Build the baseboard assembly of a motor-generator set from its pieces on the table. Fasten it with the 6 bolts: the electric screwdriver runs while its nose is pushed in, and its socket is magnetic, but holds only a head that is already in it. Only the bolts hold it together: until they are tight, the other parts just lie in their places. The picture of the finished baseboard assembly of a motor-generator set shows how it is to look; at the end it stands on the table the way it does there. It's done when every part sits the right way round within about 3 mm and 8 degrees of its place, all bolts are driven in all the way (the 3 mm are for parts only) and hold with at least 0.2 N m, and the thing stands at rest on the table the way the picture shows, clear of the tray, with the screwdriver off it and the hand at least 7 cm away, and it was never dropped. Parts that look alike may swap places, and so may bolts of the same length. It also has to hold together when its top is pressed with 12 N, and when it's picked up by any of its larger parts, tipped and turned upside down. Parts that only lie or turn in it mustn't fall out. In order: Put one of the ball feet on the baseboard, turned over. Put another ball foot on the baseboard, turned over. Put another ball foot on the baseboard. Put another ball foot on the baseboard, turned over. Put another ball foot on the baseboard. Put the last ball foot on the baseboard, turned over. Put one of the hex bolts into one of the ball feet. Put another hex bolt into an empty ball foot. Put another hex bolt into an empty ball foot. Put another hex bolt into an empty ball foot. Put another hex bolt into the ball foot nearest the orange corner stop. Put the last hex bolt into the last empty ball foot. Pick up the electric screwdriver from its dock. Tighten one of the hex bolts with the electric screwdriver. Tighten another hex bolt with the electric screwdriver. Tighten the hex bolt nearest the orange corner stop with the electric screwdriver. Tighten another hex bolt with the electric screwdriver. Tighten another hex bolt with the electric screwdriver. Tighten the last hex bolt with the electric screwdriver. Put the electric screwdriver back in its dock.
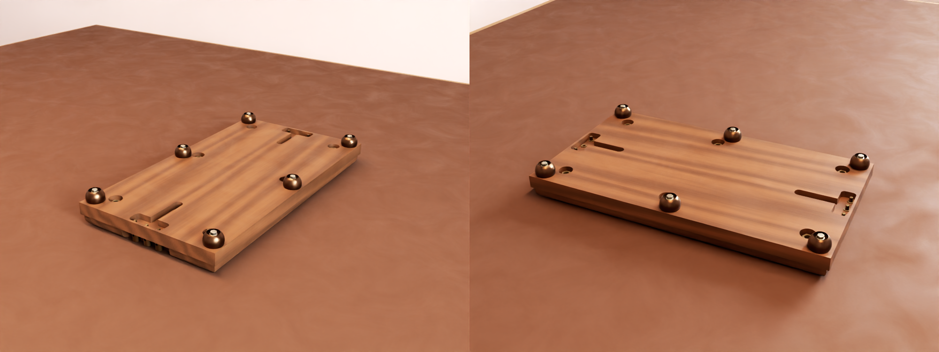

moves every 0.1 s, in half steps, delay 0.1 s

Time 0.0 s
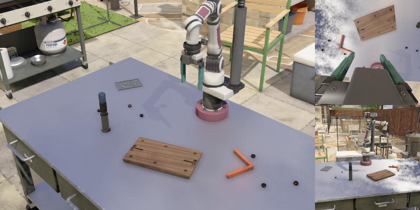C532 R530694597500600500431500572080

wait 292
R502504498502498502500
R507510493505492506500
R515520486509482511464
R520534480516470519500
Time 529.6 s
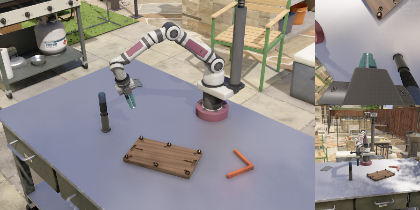C532 R466748640522596515412527461006

R538500396475476490500
R542502397477476490500
R546504399477476488500
R549506401477476488500
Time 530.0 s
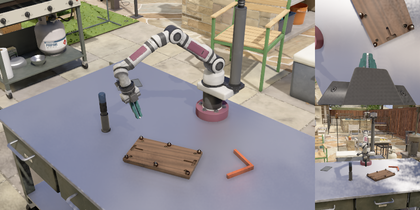C532 R475748618527596504422525442006

R550508399479478488500
R555514400479478488500
R559518402479478488500
R561520406479478488500
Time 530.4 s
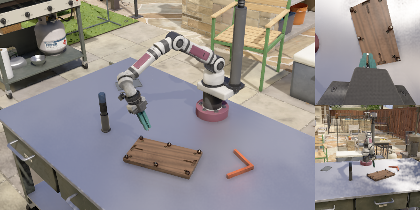C532 R486750597536593496436521426006

R561520408479478488500
R563522409479478488500
R570524413479478488500
R570524419479480488500
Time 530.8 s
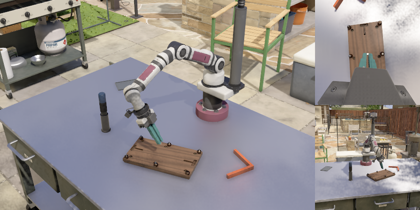C532 R500755577545589490452515414006

R569526421479480488500
R567530427481482490500
R564532437483484492500
R553532451485486491500
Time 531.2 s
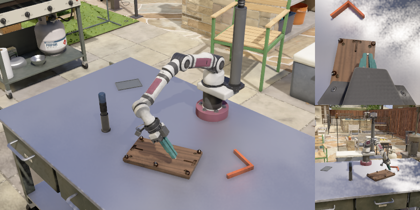C532 R515760561553583486466506406006

R541532464487490493500
R524526478
R509516491
R504508498
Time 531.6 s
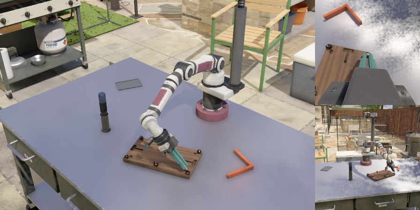C532 R522766554557580484472501404006

R502504500
hold
hold
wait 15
R500502500502500498500
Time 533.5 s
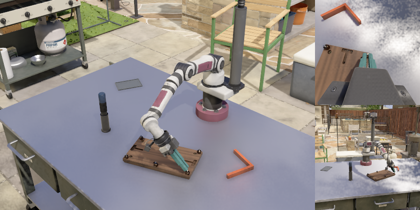C532 R523767554557580484472501404006

R500504502504500496500
R500506502504500496500
hold
hold
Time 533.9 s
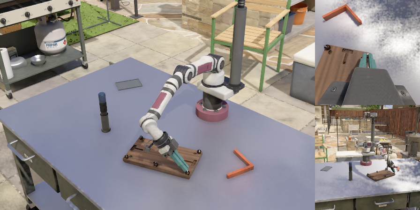C532 R523768554559579486472504404006

hold
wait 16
R500502500
R500504498
R500506498
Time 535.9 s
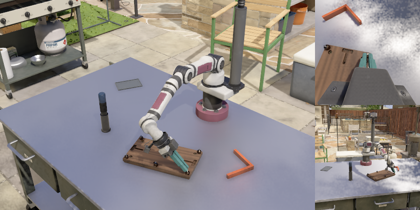C532 R523768554559579486472504404006

R500506500
R498508502
R498508502
hold
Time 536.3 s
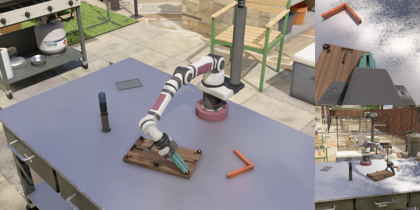C532 R523770555559579486472504404006

R500502500
hold
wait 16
R502500500502500498500
hold
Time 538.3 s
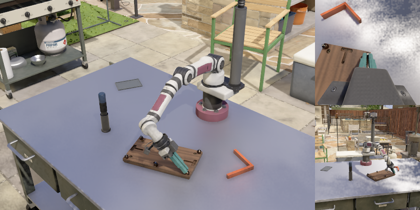C532 R523770555560579486472504404006

hold
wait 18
R500498500500500500516
hold
R500500500
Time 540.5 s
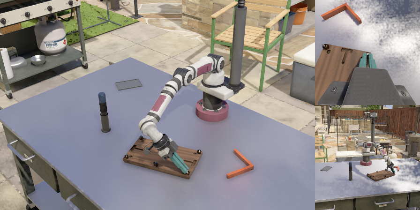C532 R523770554560579486472505404006

hold
hold
hold
hold
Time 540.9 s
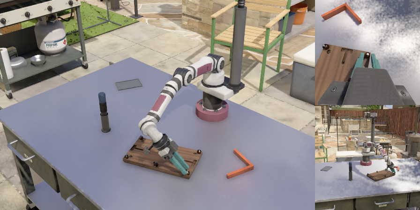C532 R523770554560579486472505404022

hold
hold
hold
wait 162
R500494500
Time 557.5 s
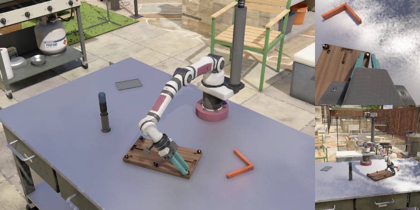C532 R523770554560579486472505404022

R498488500502500500540
R490480505508508501500
R481472514514518503500
R468470523523528506500
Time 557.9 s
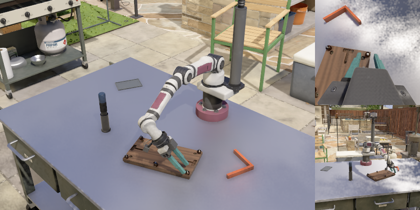C532 R521766556558580487466510407054

R459474528531538507500
R451476533537548508500
R444474540541558512500
R440478544542564514500
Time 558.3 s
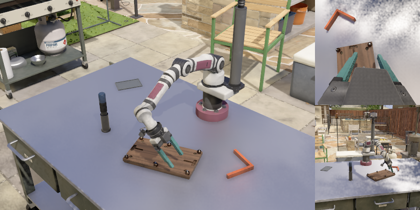C532 R510760563548587490434528430062

R438482546542564514500
R437484550540566514500
R437484550536566517500
R435484553534568517500
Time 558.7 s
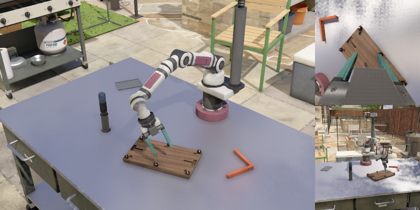C532 R496756574535594495408533480062

R437484552534570519500
R437486552530570519500
R437490552528570519500
R441490550526568520500
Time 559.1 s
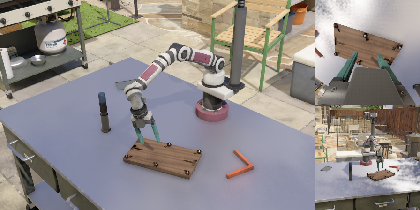C532 R483753585521598501409519536062

R445488550524566520500
R443488552520568522500
R439488554518570524500
R437488558519570526500
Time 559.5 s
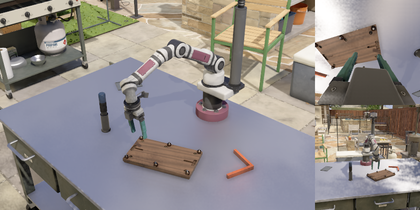C532 R470751596508599509438498579062

R439490558517570527500
R439492558515572529500
R440492560513572529500
R442492560511570531500
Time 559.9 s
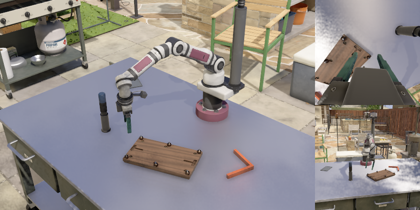C532 R457749609496598519490480597062

R444494560511570533500
R446494562509570535500
R448492563506570536500
R452494561504566536500
